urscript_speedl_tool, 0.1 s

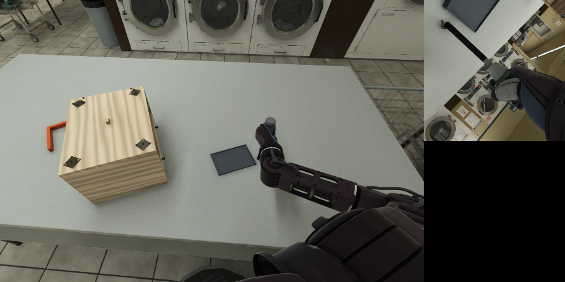R 211 495 448, 70 9 71, -71 14 69, 0, tips 29 53 86, 16 30 59, 5 29 59, -8 26 55, -18 25 53. Base. Head -26 51. Camera 634, 0 78 62, 100 0 0

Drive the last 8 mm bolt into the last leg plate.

speedl(in_tool([-0.001, 0.004, -0.002, 0.00, 0.00, 0.00]), a=5)
rq_move(255)
set_thumb([0.000, 0.000, 0.000])
set_index([0.000, 0.000, 0.000])
set_middle([0.000, 0.000, 0.000])
set_ring([0.000, 0.000, 0.000])
set_little([0.000, 0.000, 0.000])
set_base([0.000, 0.000, 0.00])
set_head([0.00, 0.00])
